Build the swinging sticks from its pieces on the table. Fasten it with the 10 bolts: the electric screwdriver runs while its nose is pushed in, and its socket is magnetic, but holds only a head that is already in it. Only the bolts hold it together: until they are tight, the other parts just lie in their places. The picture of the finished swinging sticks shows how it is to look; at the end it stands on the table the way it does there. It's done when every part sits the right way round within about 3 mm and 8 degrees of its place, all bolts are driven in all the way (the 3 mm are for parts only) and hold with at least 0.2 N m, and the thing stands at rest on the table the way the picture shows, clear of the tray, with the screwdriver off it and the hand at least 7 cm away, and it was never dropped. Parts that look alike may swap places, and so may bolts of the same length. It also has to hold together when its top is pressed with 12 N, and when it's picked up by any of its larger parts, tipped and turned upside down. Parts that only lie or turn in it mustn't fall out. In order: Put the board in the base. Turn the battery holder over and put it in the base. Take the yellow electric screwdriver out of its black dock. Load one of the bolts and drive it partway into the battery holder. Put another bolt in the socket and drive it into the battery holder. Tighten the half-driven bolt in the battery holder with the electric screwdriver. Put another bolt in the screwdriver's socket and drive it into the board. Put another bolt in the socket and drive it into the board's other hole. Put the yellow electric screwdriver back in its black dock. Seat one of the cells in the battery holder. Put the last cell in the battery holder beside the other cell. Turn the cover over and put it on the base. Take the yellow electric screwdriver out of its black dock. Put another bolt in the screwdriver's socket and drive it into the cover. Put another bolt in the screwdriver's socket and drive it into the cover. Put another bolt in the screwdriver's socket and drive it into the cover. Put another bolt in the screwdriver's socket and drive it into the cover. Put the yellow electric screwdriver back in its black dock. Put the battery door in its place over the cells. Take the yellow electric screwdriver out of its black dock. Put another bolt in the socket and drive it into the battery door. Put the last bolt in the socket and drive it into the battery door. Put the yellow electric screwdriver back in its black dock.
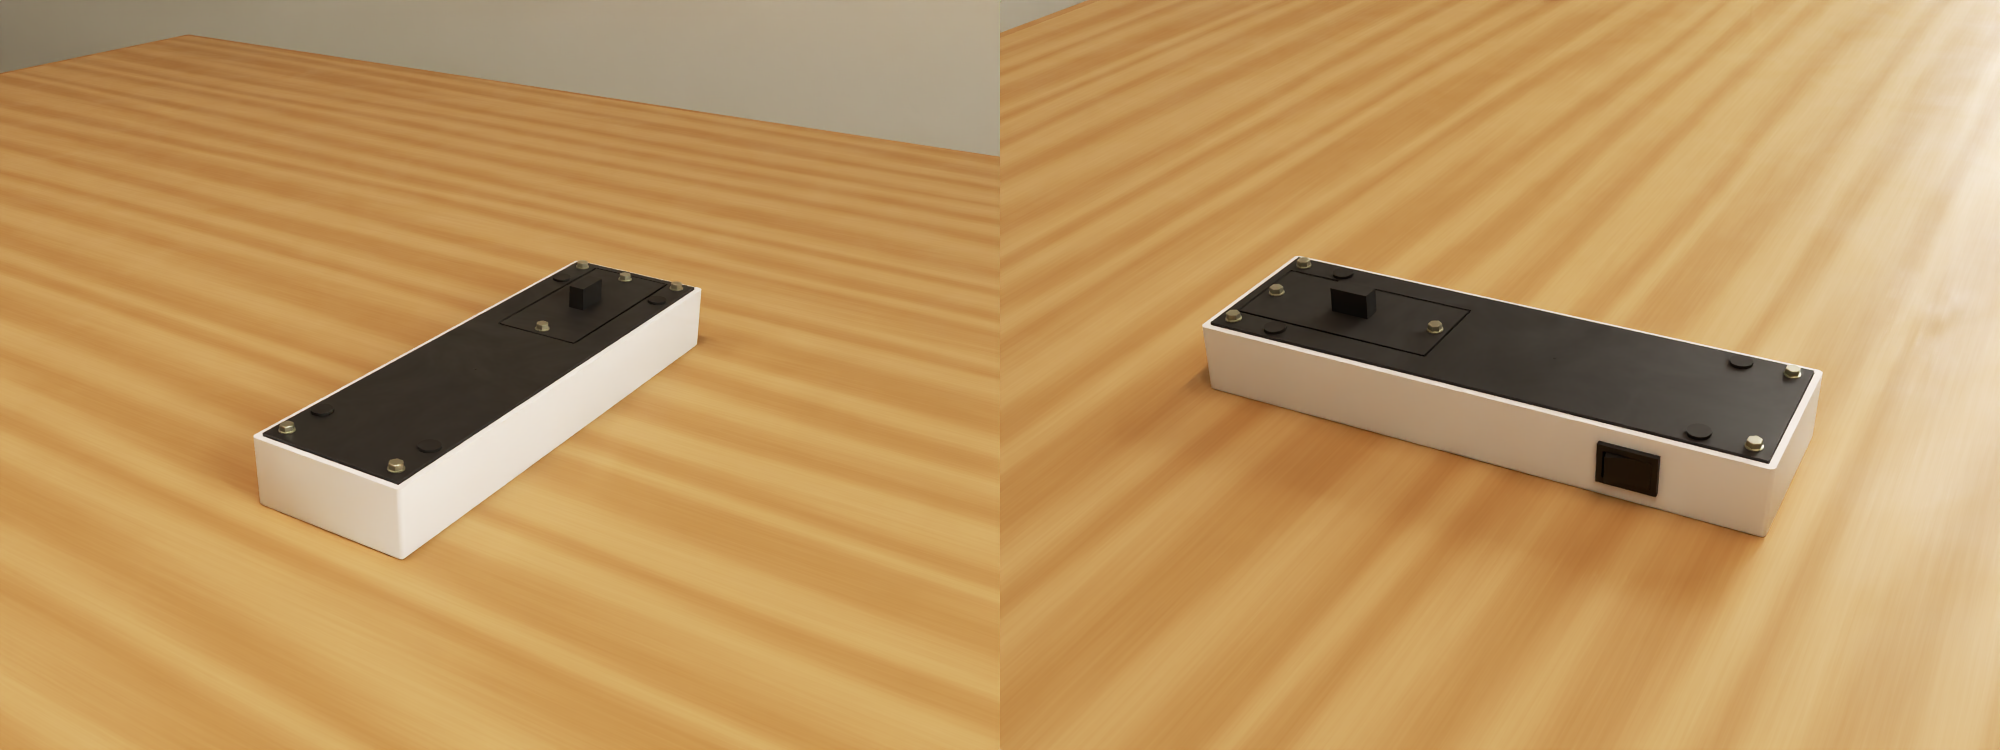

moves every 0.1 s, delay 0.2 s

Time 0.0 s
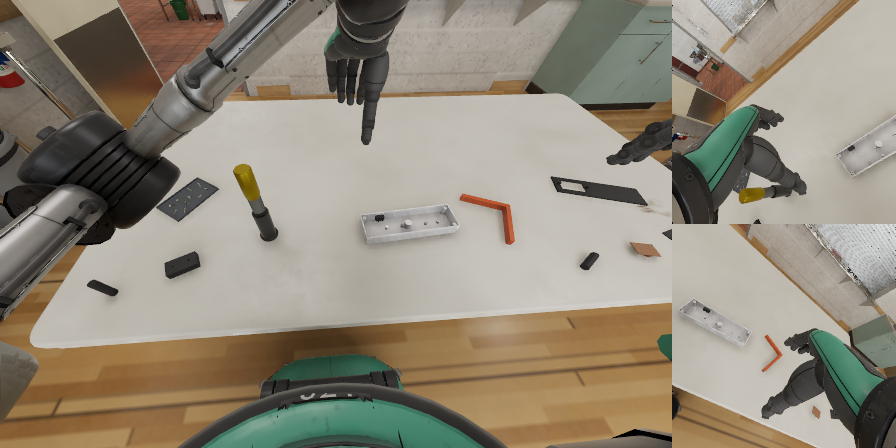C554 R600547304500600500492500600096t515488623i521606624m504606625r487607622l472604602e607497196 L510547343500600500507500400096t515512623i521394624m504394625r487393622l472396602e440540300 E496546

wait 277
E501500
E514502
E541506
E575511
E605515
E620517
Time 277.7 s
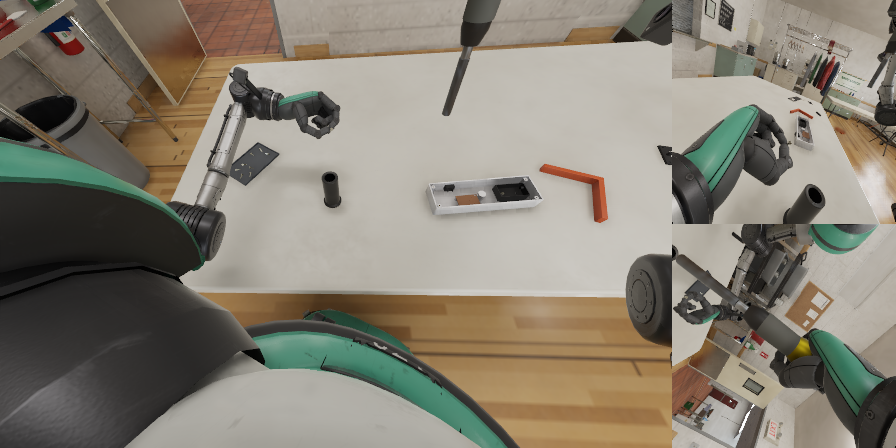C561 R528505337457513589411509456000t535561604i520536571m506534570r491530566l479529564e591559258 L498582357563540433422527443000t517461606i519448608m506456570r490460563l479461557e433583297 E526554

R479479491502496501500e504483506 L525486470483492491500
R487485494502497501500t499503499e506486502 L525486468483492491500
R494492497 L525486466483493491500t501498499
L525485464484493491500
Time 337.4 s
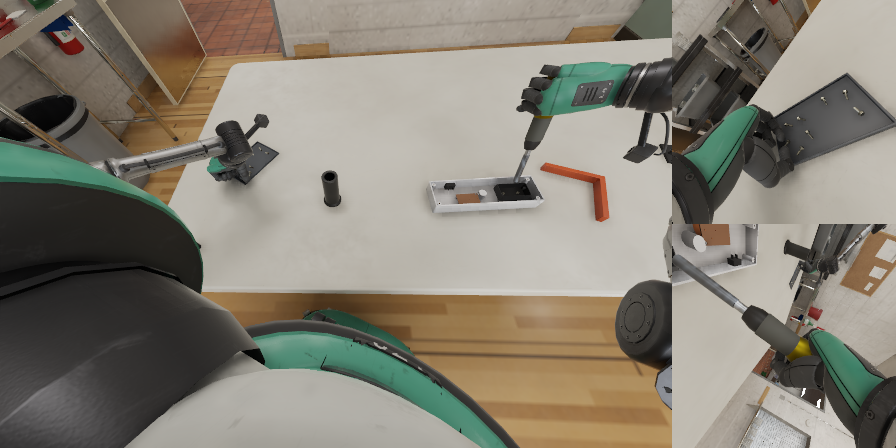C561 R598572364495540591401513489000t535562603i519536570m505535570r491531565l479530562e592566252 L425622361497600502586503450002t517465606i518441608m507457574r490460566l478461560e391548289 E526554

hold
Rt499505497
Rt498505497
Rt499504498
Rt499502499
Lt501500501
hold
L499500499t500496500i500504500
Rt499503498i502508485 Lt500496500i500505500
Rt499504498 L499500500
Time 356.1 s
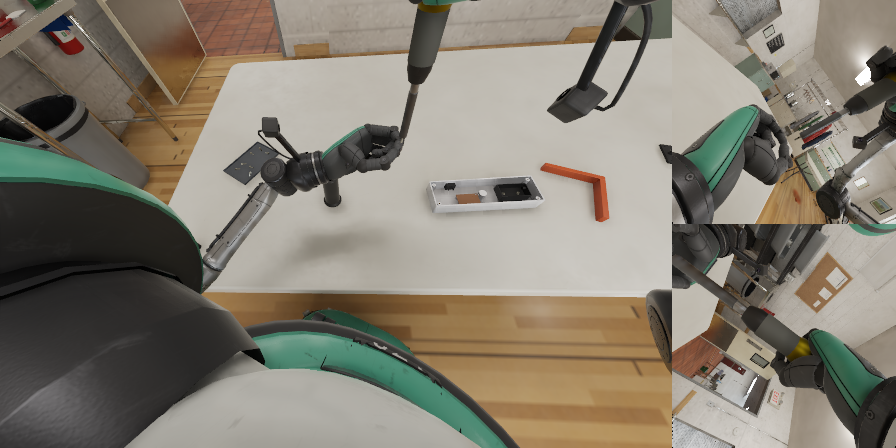C561 R521512334479505598403507478000t535563603i520536570m506535570r491531565l478530562e596564251 L526563318584481449449505414000t518461606i519449608m507457572r490460564l479461557e422592257 E526554

Rt498504497
Rt498505497
hold
Rt499503499
Rt499502499
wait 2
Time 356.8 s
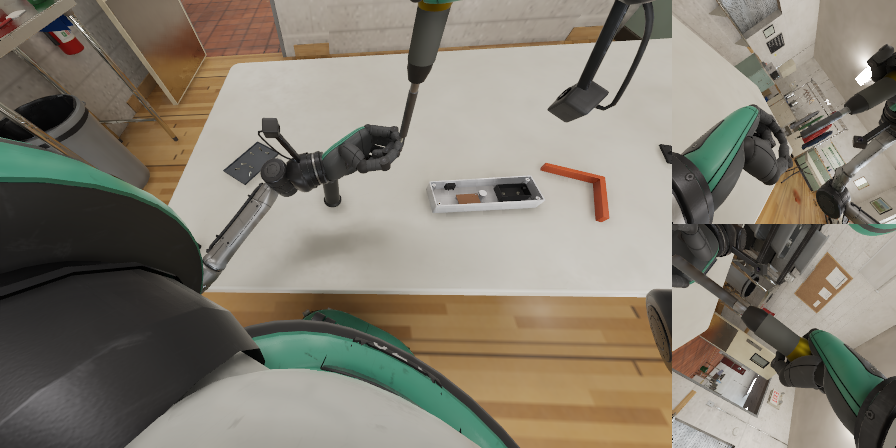C561 R521512334479505598403507478000t535563603i520536570m506535570r491531565l478530562e596564251 L526563318584481449449505414000t518461606i519449608m507457572r490460564l479461557e422592257 E526554

hold
Rt499503498
Rl500509485
Rt499504498
hold
hold
Rt499503498
Rr498511490
hold
Rt498504498i502508486
hold
Rt499503498
Rt499502499
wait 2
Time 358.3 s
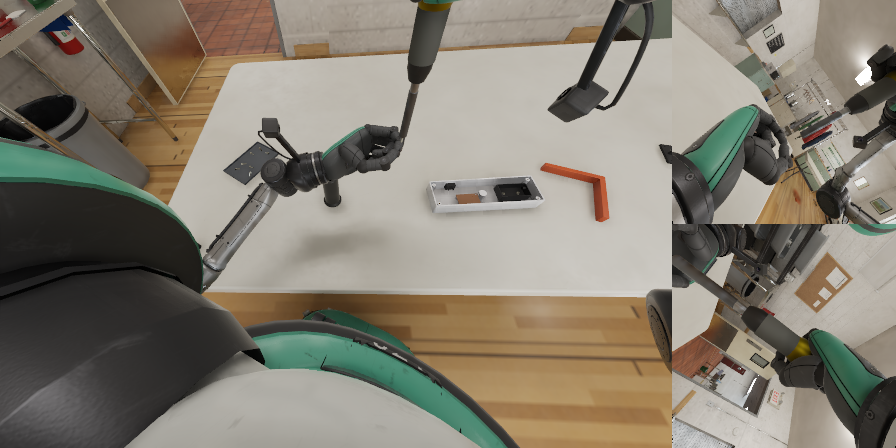C561 R521512334479505598403507478000t535563603i520536570m506535570r491531565l478530562e596564251 L526563318584481449449505414000t518461606i519449608m507457572r490460564l479461557e422592257 E526554

hold
Rl500509486
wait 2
Ri501508486
hold
Lt500499499
R500498499r499511490 L497500502t501493496i501506496m500500499r500499499
R502497500 L493500504t501488493i502510493m500500498r500500498l500500499
R509496502499502500500 L488500507t501492495i501507495m500500499r500500499
R518497504499503500500 L484500511500499501500t500496498i500502499m499500502r500500501l500500501
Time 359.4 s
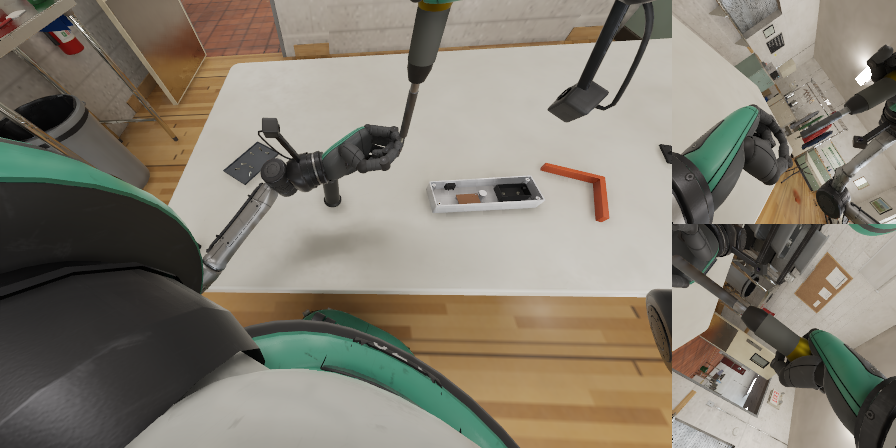C561 R521512334479505598403507478000t535563603i520536570m506535570r491531565l478530562e596564251 L526563318584481449449505414000t518460606i519450607m507457572r490460564l479461557e422592257 E526554

R529498507499504500500 L485501516502498503500t500506501i499492501m499500504
R538500509499505500500 L491501520505496505500t500508502i497489501r500500502l500500502
R542505511499506500500 L502502521508494507500r500500502l500500502
R542512511499506500500 L512504521510491509500t500504500
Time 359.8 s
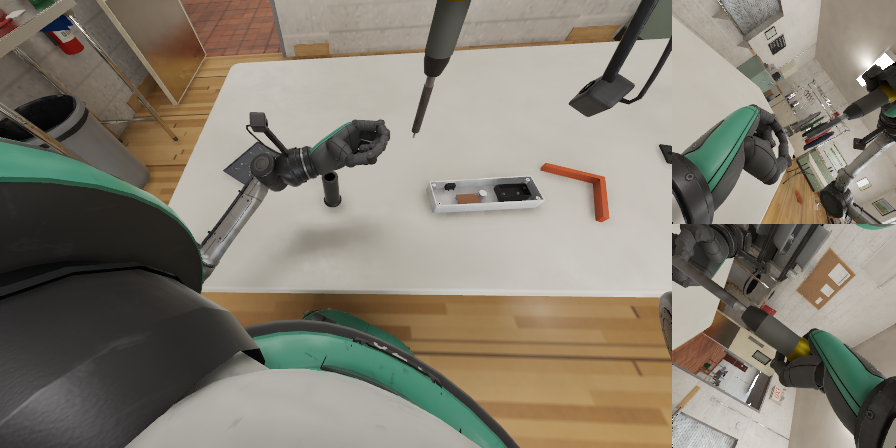C561 R526511335481506598402507481000t535563603i520536570m506535570r491531565l478530562e598563249 L521563322584482449449505414000t517459606i521450607m506457572r491460564l479461557e420592258 E526554

R540522511499506500500 L518505521511490510500
R537528509500506500500 L519505522512490510500
R534533509499505500500 L518504522513490510500
R533534509499505500500 L516504521515490510500
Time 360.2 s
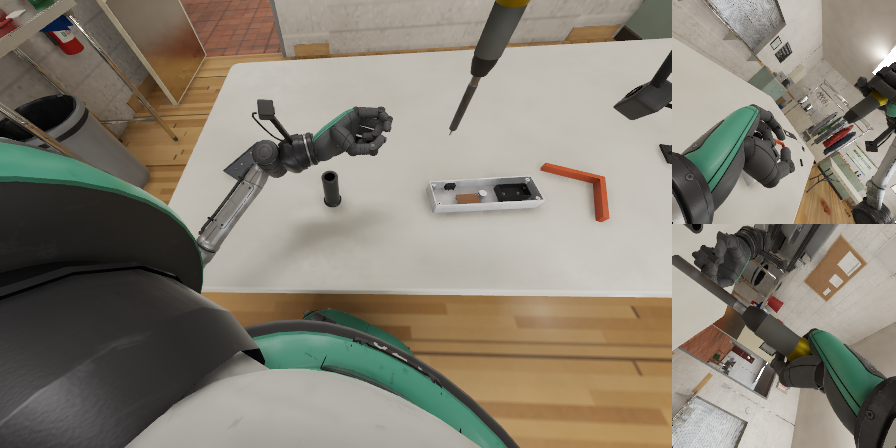C561 R545516339490506599401506489000t535563603i520536570m506535570r491531565l478530562e602565241 L524565332591499458458511410004t518467607i519439608m506457574r491460566l479461560e420591266 E526554

R533535508499505500500 L514504520515490510500
R534536508499505500500 L512504520516490510500
R534536508499505500500 L512503519516491509500
R534535509499505500500 L511503518516492508500
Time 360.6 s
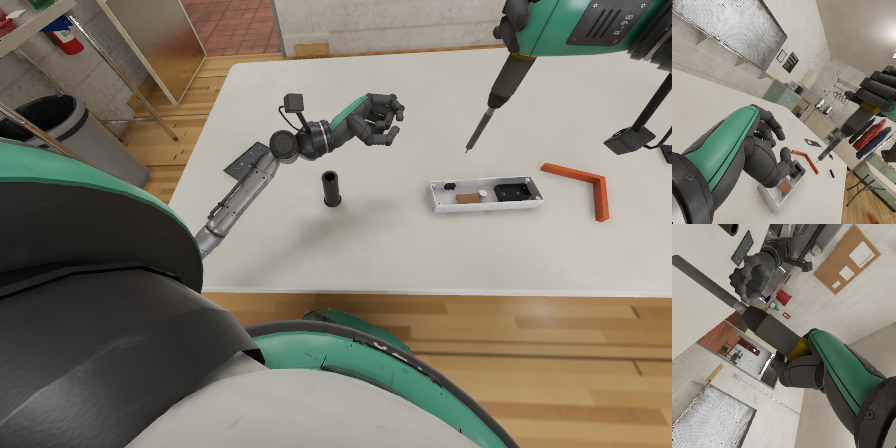C561 R559530343497506600400506496000t535563603i520536570m506535570r491531565l478530562e603571232 L531568341594518472468524409004t518467606i519439608m506457574r491460566l479461560e421590274 E526554

R534535508499505500500 L510502517517493507500
R534535508499505500500 L509502516517493507500
R532535508499505500500 L508502515517493507500
R529535508499505500500 L508501515517494506500
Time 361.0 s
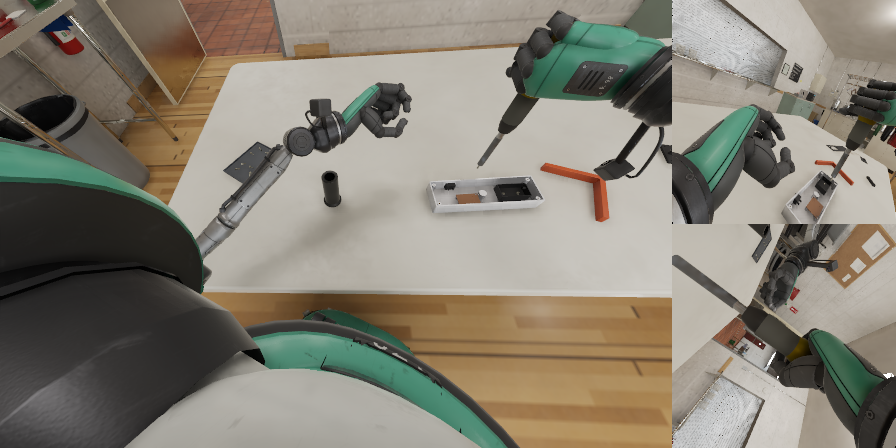C561 R573545346503506600400506503000t535563603i520536570m506535570r491531565l478530562e602575225 L535570349593534488474542413004t518467606i519439608m506457574r491460566l479461560e425590279 E526554

R523533506 L507500514518495506500
R515531504499502500500 L507499512518495506500
R508526502 L507497510519496505500
R503522500499501500500 L507496508519497504500
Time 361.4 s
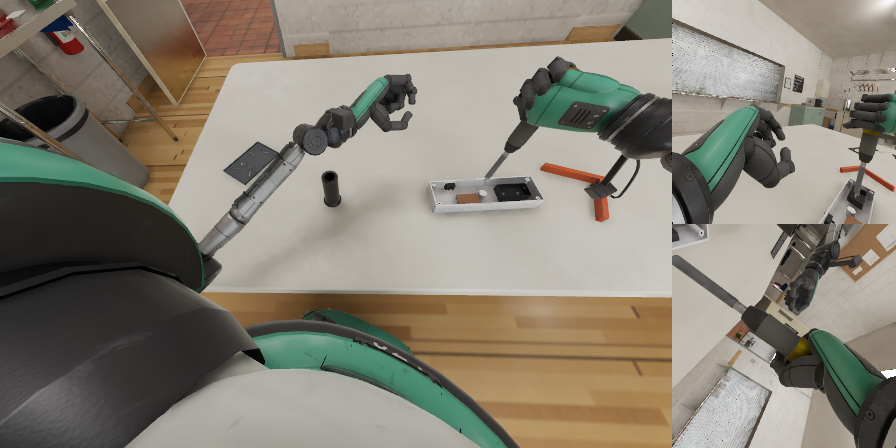C561 R585559349509507599401506509000t535563603i520536570m506535570r491531565l478530562e599579222 L539571356590543505476560423004t518467606i519439608m506457574r491460566l479461560e429590282 E526554

R500515500l499509486 L507495508519497504500
R499510500 L506495507519497505500
Rm499508487 L506492506519498505500
R500501499i501508485 L506491505519499504500
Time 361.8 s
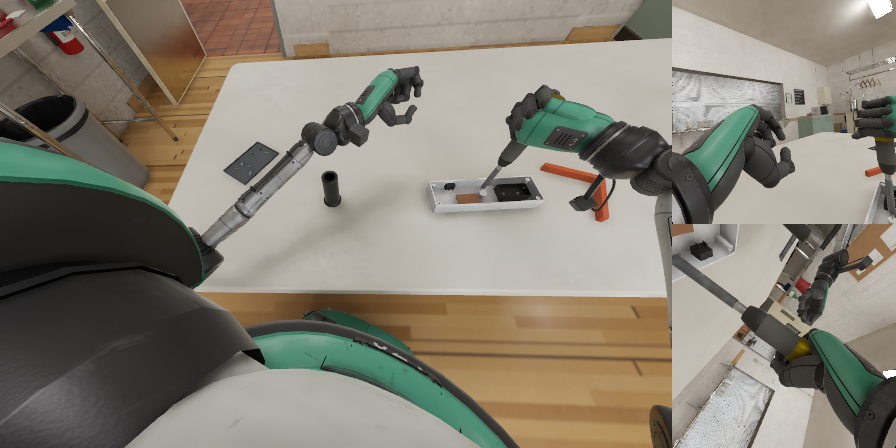C561 R587568350510507599401506510000t535563603i520536570m506535570r491531565l478530562e596581221 L542570360587545521475576440004t518467606i519439608m506457574r491460566l479461560e430588286 E526554

L506487503519499504500
Rl500509486 L506484501519500504500
Rt499503498 L506482499519501503500
Rt499504498 L505481499519502503500
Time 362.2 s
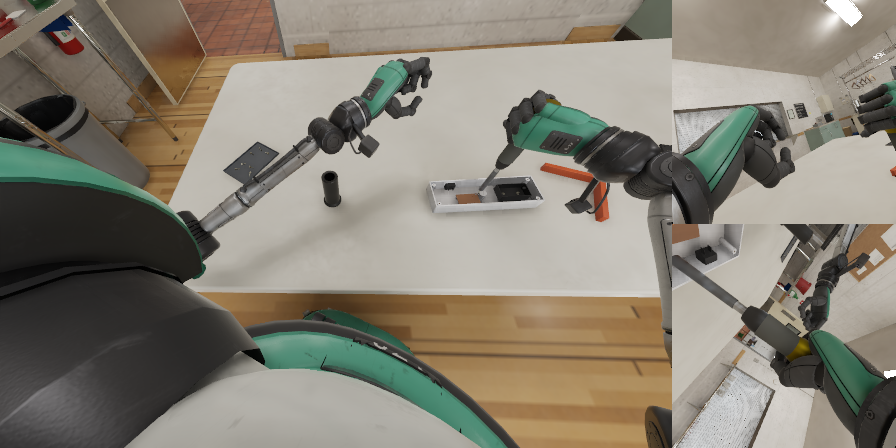C561 R587570350510507599401506510000t535563603i520536570m505535570r491531565l478530562e596582221 L544566363584542535471588462004t518467606i519439608m506457574r491460566l479461560e428584292 E526554

Rt498504498 L505482498520502504500
Rt498505498 L506483497519502504500
L506486495519503504500
Rt499504498 L506488493519504504500
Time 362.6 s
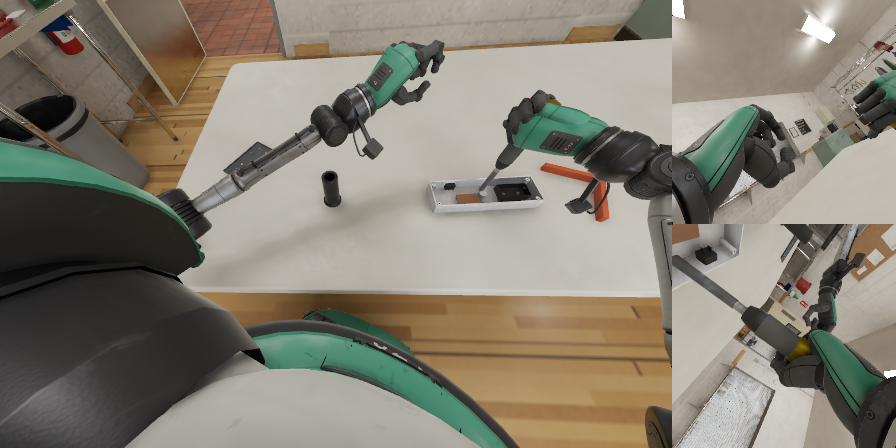C561 R587570350510507599401506510000t535563603i520536570m505535570r491531565l478530562e596582220 L546560363582536543467593484004t518467606i519439608m506457574r491460566l479461560e426577300 E526554

Rt499502498m500508488 L505490492519504504500
L505491492518505504500
Rt499503498 L504492492518505504500
L504492492518506504500
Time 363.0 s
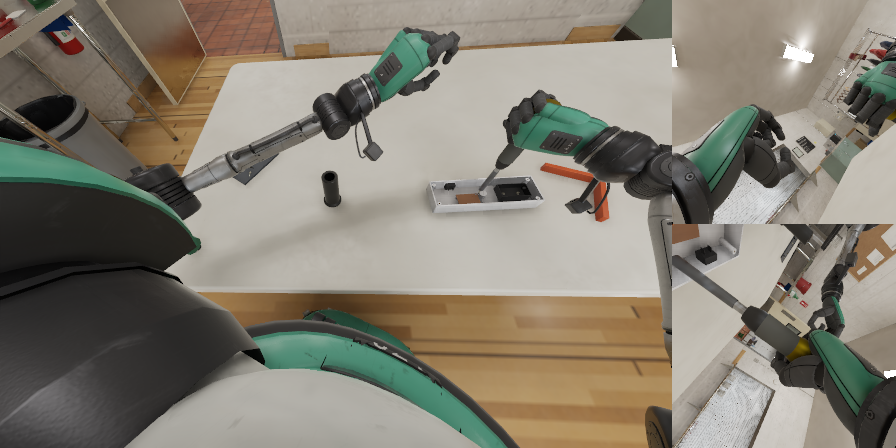C561 R587570350510507599401506510000t535563603i520536570m505535570r491531565l478530562e596582221 L549554361583528549462592511004t518467606i519439608m506457574r491460566l479461560e424569307 E526554

Rt499504498i501508486 L503496490518506504500
L502498490517507504500
Rt498505498 L501500492512505503500
hold
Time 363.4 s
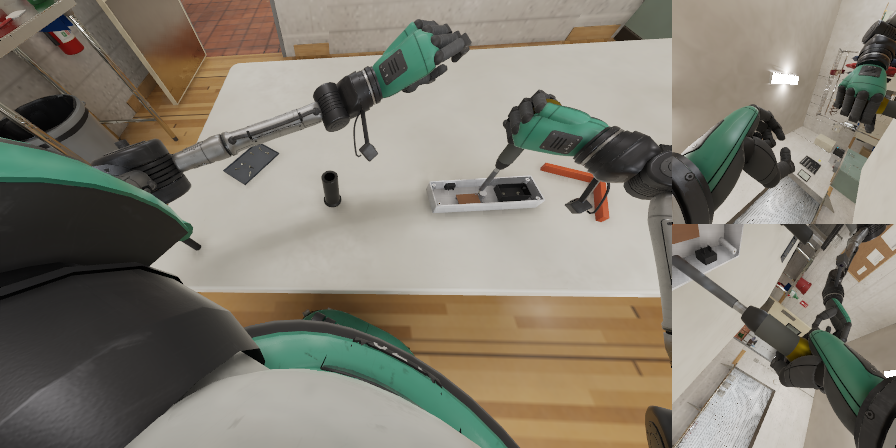C561 R587570350510507599401506510000t535563603i520536570m505535570r491531565l478530562e596582220 L551551358585519549459582540004t518467606i519439608m506457574r491460566l479461560e423561313 E526554

Rt498505497
Rt498506496
hold
hold
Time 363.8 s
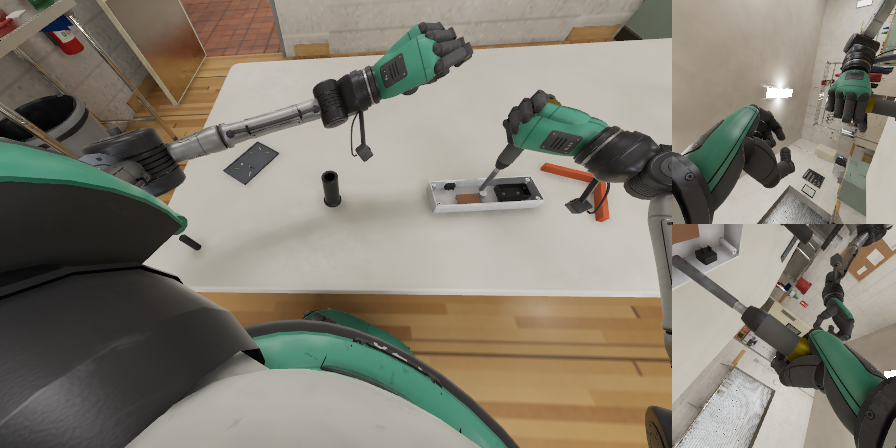C561 R587570350510507599401506510000t535564603i520536570m505535570r491531565l478530562e596582221 L551551356587516547459576550004t518467606i519439608m506457574r491460566l479461560e422557314 E526554

Rt498506496 L500500498503502501500
L500502494509504503500
L499504490515507505500
Rt498507496 L499506488517508506500
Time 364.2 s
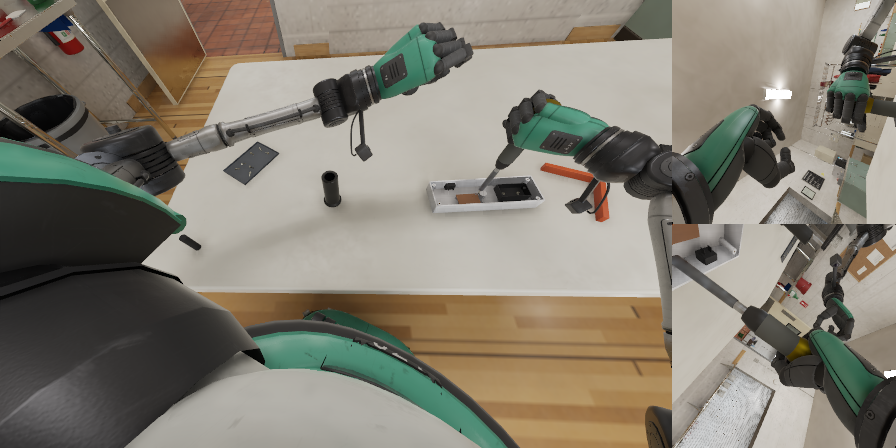C561 R587570350510507599401506510000t535564602i520536570m505535570r491531565l478530562e596582221 L551551355587515546459575552004t518467606i519439608m506457574r491460566l479461560e422557314 E526554

L498507489517508506500
L497508489516509506500
L495510490516510507500
Rr498511491 L493512491516510508500
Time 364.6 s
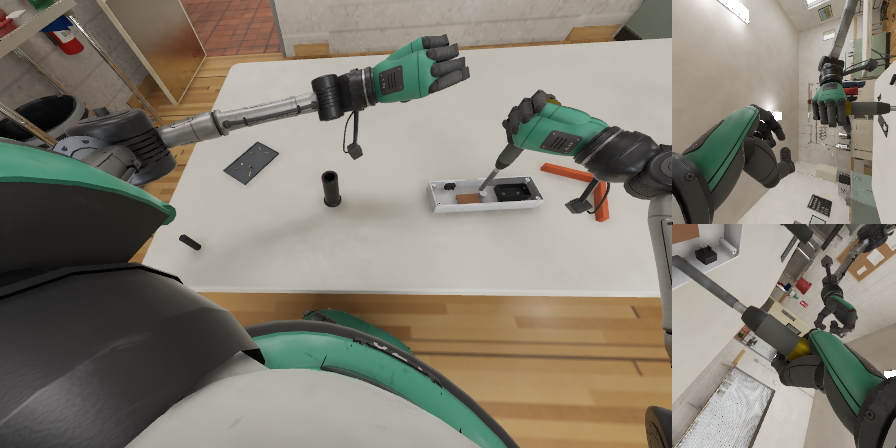C561 R587570350510507599401506510000t535565602i520536570m505535570r491531565l478530562e596582221 L551553351591512540461557572004t518467606i519439608m506457574r491460566l479461560e422552317 E526554

L492514492515510508500
L491515492514510508500
Rt497507495 L489515493514510509500
Ri502507485 L487516494514511509500
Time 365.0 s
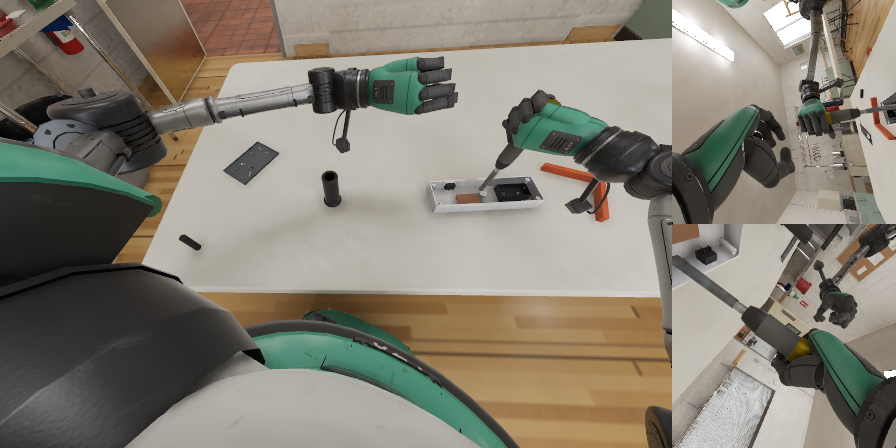C561 R587570350510507599401506510000t535565602i519536570m505535570r491531565l478530562e596582221 L548559347594513530467536587004t518467606i519439608m506457574r491460566l479461560e421546319 E526554

L485516495514511509500
Rt498505497 L482518496513511510500
Rt499502499 L479519498512511511500
Rt500501500r499510490 L477520499512512512500
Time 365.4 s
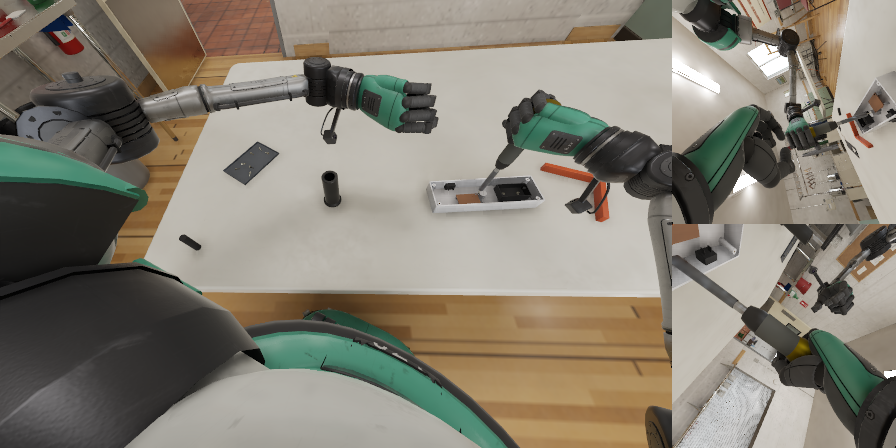C561 R587570350510507599401506510000t534565602i520536570m505535570r491531565l478530562e596582220 L543566344596519519478514596004t518467606i519439608m506457574r491460566l479461560e421542320 E526554

L475519500512512512500
L474518501512511513500
Rl500509486 L473517502511511513500
L470514504510511513500e498486501
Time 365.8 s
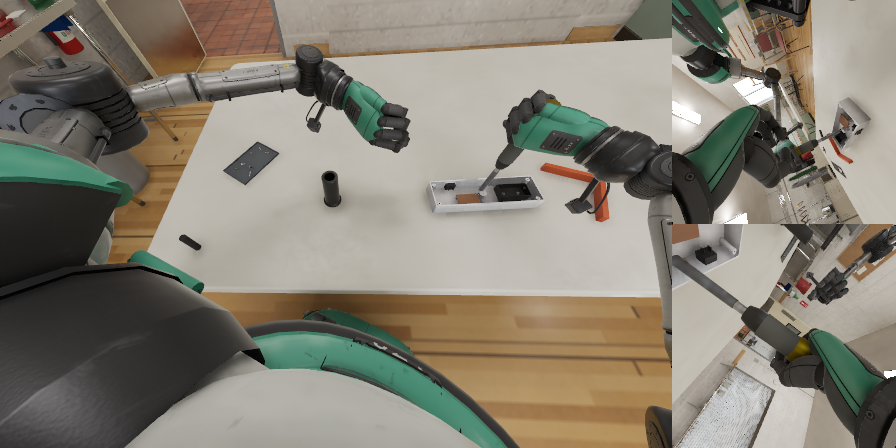C561 R587570350510507599401506510000t536563603i520536570m505535570r491531565l478530562e596582221 L533575343594532508493494600004t518467606i519439608m506457574r491460566l479461560e420538320 E526554

Rm500508488 L467510506509511514500
L464507507508510515500
L463506508508510515500
L461506509508510515500
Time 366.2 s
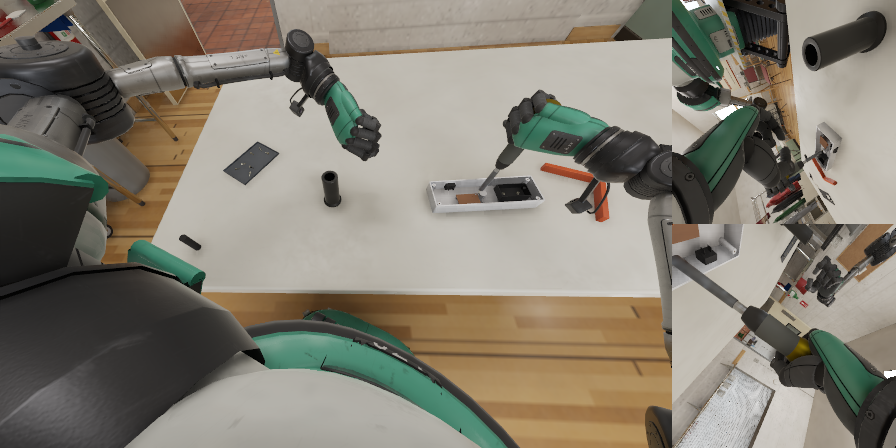C561 R587570350510507599401506510000t536563603i520536570m505535570r491531565l478530562e596582220 L522580345589546501508482598004t518467606i519439608m506457574r491460566l479461560e418533320 E526554

L461505510508510516500
L459507511507509517500
Ri501508485 L457508512506509517500
L454508513505508517500
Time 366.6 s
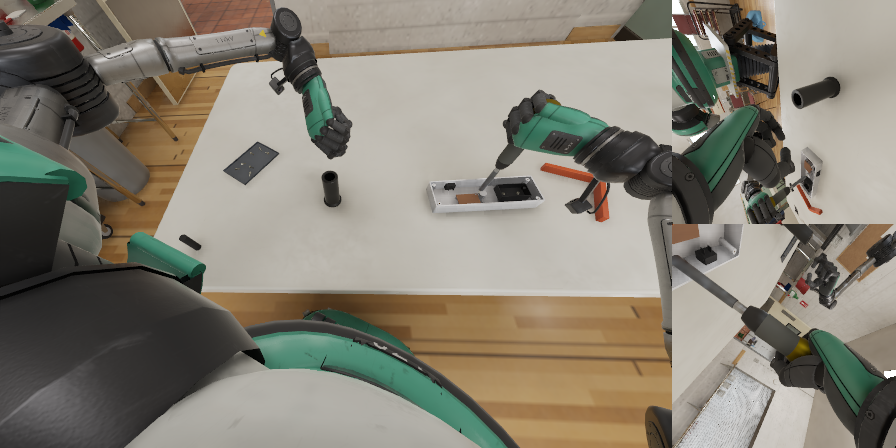C561 R587570350510507599401506510000t536563603i520536570m506535570r491531565l478530562e596582221 L504584349575566496528474592004t518467606i519439608m506457574r491460566l479461560e417529319 E526554

L453508513504507517500
L453508514504507517500e499492500
L453510514504507517500
Rt498504498 L455512513504507517500
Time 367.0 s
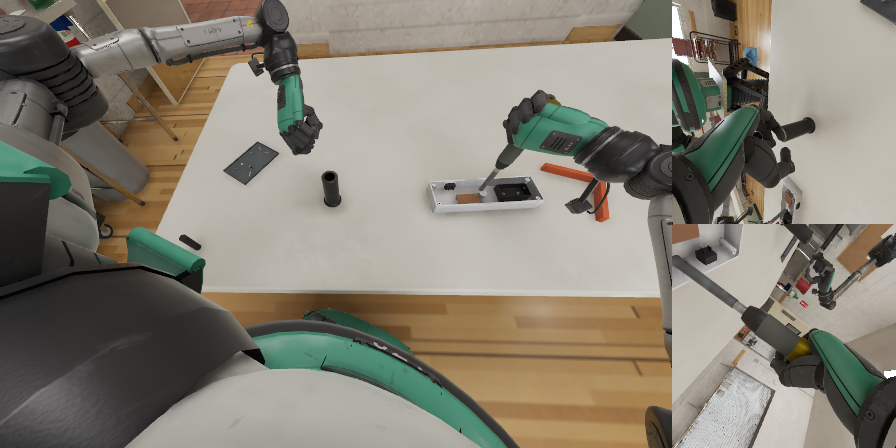C561 R587570350510507599401506510000t536563603i520536570m506535570r491531565l478530562e596582220 L485588355558581494543476587004t518467606i519439608m506457574r491460566l479461560e415527319 E526554

L456516512503506517500
Rt498505497 L457521511503504516500
Rt499503498 L459525510502503516500
L460528509502503516500
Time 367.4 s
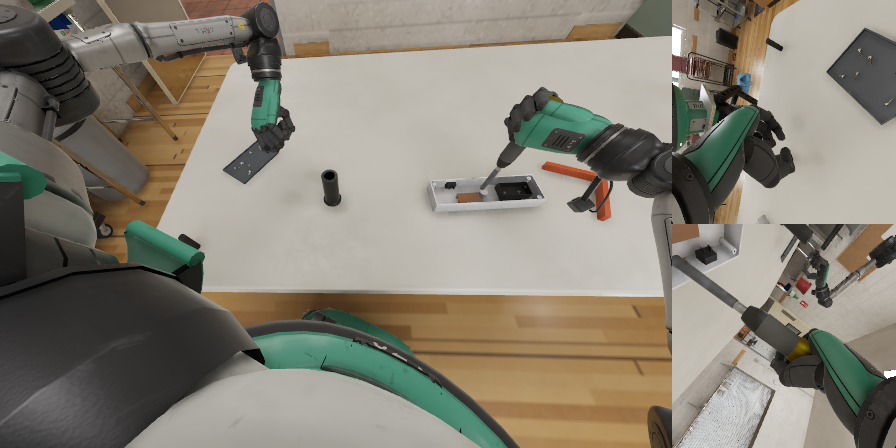C561 R587569350510507599401506510000t535563603i520536570m506535570r491531565l478530562e596582220 L465593360537593494556483581004t518467606i519439608m506457574r491460566l479461560e415525318 E526554

Rt499502499 L462529509502503515500
L461529509501503515500
Rt498503498 L462528509501502514500
Rt498504498 L466525508502502513500
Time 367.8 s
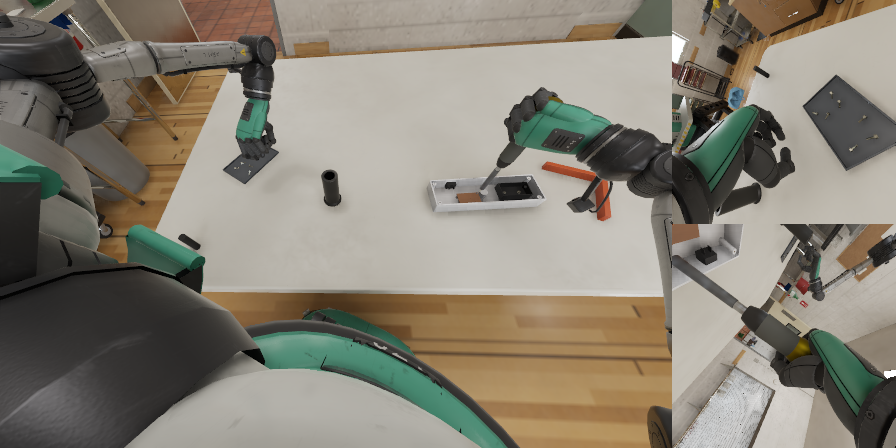C561 R587569350510507599401506510000t535563603i520536570m506535570r491531565l478530562e596582220 L448605365517598495561493579004t518467606i519439608m506457574r491460566l479461560e416527319 E526554

L472521507502502511500e509505504
Rt499503499 L481515505501502508500
Rt499502499 L489508503
L495504500501500502500
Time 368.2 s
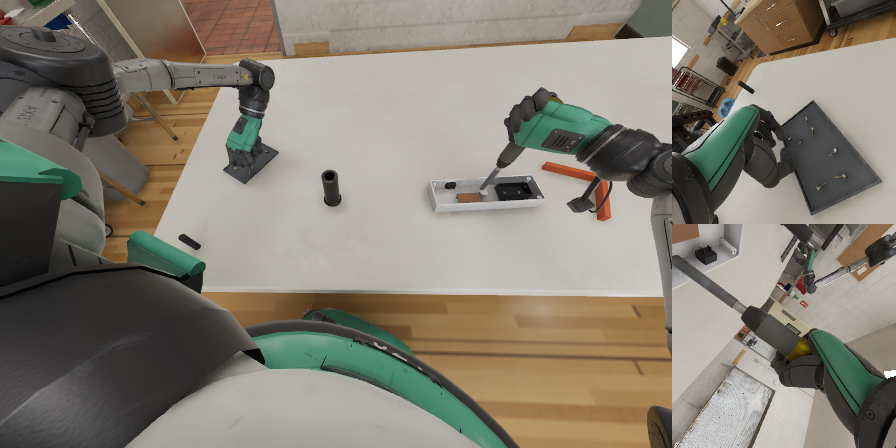C561 R587569350510507599401506510000t535563603i520536570m506535570r491531565l478530562e596582220 L435614368500600496564503577004t518467606i519439608m506457574r491460566l479461560e420531321 E526554

hold
hold
hold
hold
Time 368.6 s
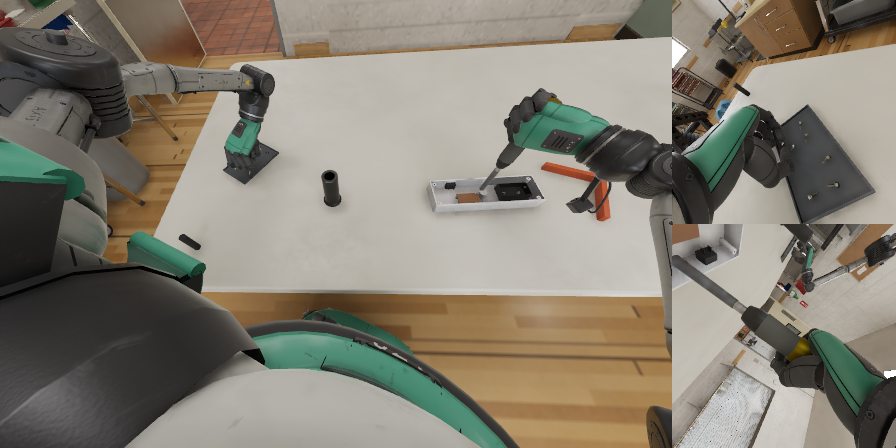C561 R587569350510507599401506510000t535563603i520536570m506535570r491531565l478530562e596582220 L433616369498600497564504577004t518467606i519439608m506457574r491460566l479461560e421532321 E526554

hold
hold
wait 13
Rr499511490
hold
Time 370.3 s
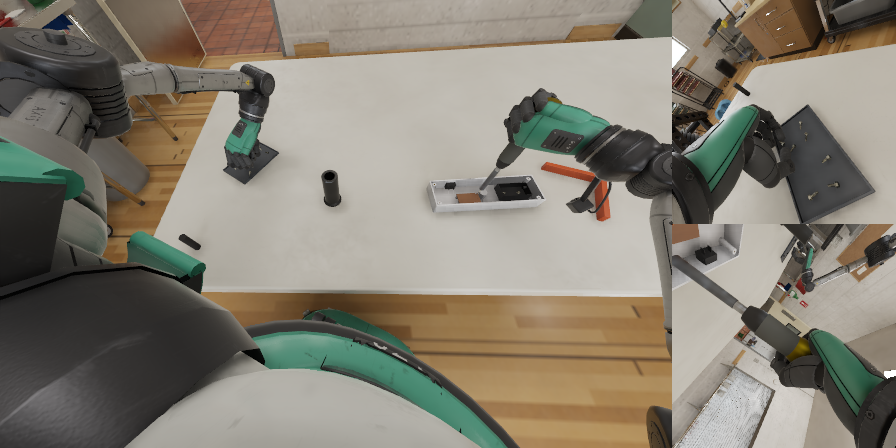C561 R587569350510507599401506510000t535563603i520536570m506535570r491531565l478530562e596582220 L433616369498600497564504577004t518467606i519439608m506457574r491460566l479461560e421532321 E526554

hold
hold
hold
hold
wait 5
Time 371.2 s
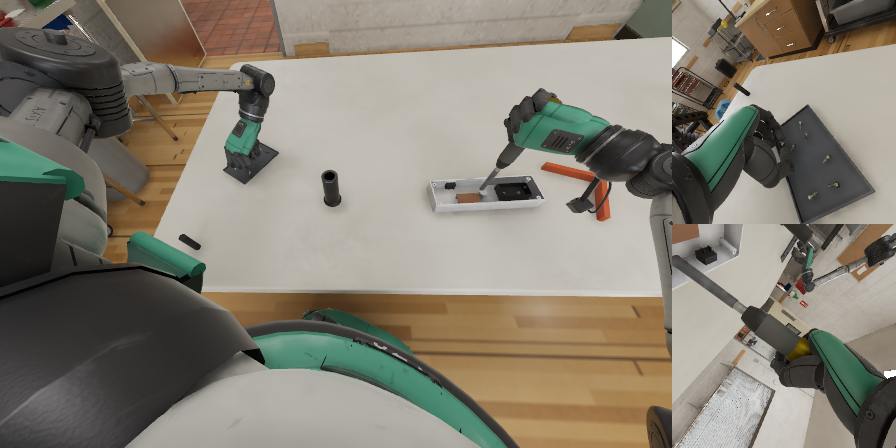C561 R587569350510507599401506510000t535563603i520536570m506535570r491531565l478530562e596582220 L433616369498600497564504577004t518467606i519439608m506457574r491460566l479461560e421532321 E526554

hold
hold
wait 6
Rl499509486
Rm499508487
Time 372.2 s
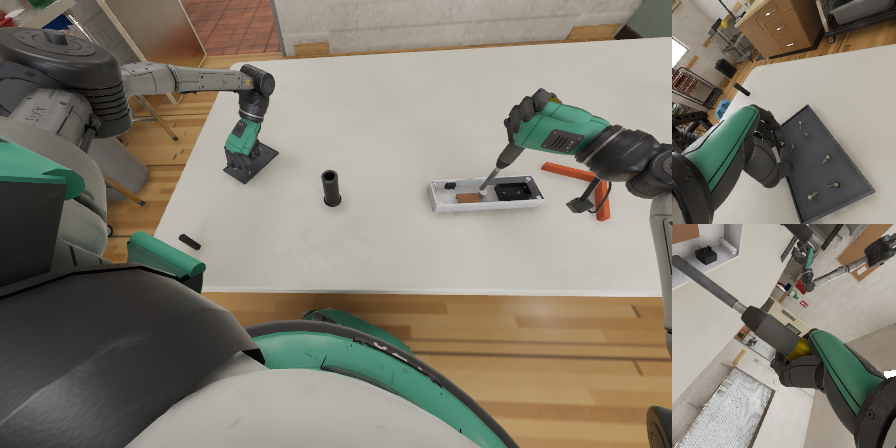C561 R587569350510507599401506510000t535563603i520536570m506535570r491531565l478530562e596582220 L433616369498600497564504577004t518467606i519439608m506457574r491460566l479461560e421532321 E526554

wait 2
Rt499503498
Rt499504498
Rl500509486
Rt498505497
Ri501508486
Rm500508488
Rt499503498
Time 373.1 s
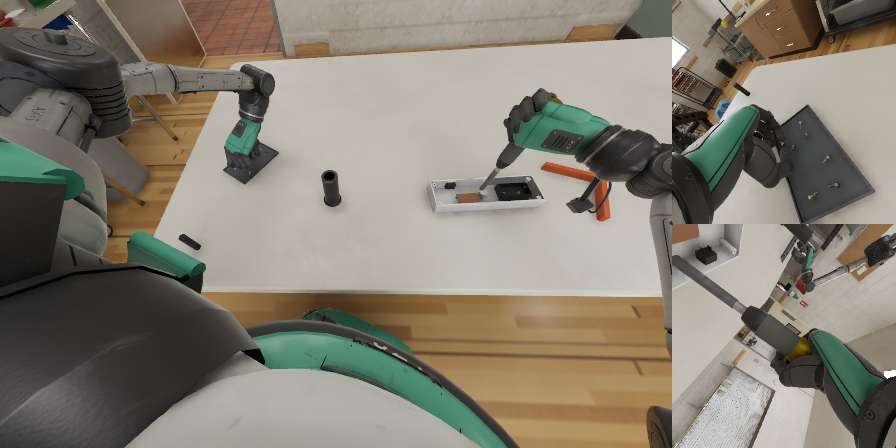C561 R587569350510507599401506510000t535564603i520536570m505535570r491531565l478530562e596582220 L433616369498600497564504577004t518467606i519439608m506457574r491460566l479461560e421532321 E526554

Rt499504498
hold
Rt498504498
Rt498505497
hold
hold
Rt498506497
hold
hold
Rt498506496
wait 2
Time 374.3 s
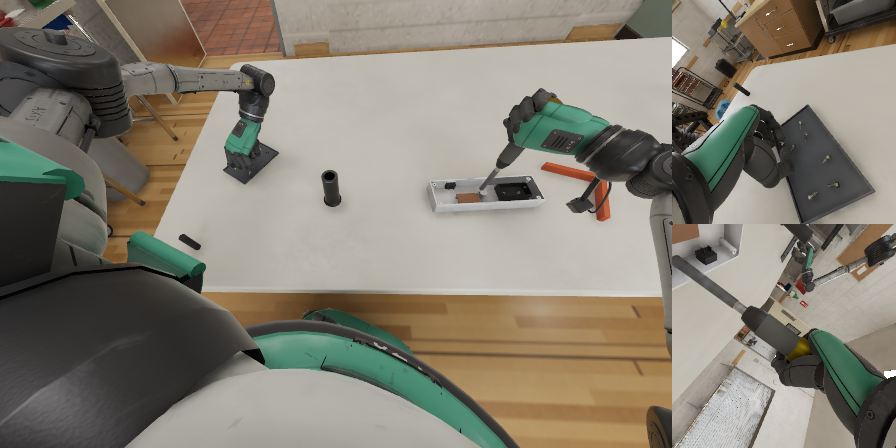C561 R587569350510507599401506510000t535564603i520536570m505535570r491531565l478530562e596582220 L433616369498600497564504577004t518467606i519439608m506457574r491460566l479461560e421532321 E526554

Rt497507496
hold
Rr498510490
Rt498507495i502507485
hold
Rt498506496
Rt499502499
Rt500501499
Rt500501499
Rt499502499
Rl500509486
hold
Rm500508487r499511490
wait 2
Ri501508485
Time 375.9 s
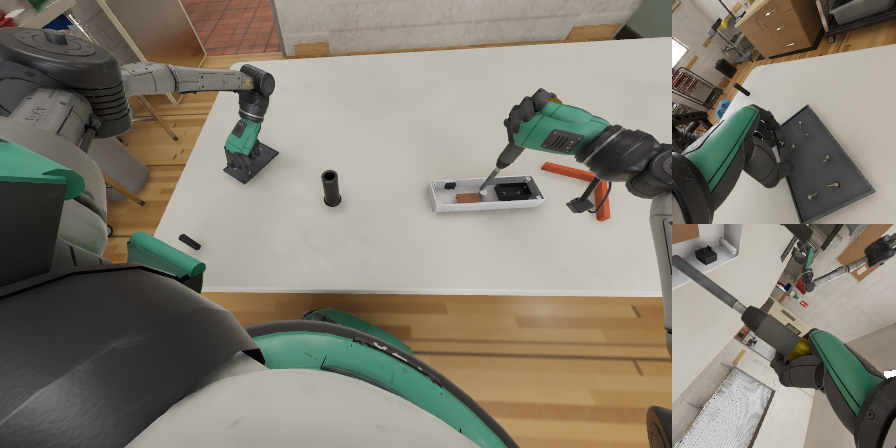C561 R587569350510507599401506510000t536563603i520536570m505535570r491531565l478530562e596582220 L433616369498600497564504577004t518467606i519439608m506457574r491460566l479461560e421532321 E526554

R499500500
R498502500
R498503500
R499503500t498503498m500508488
R500502500t498504498
R500502500
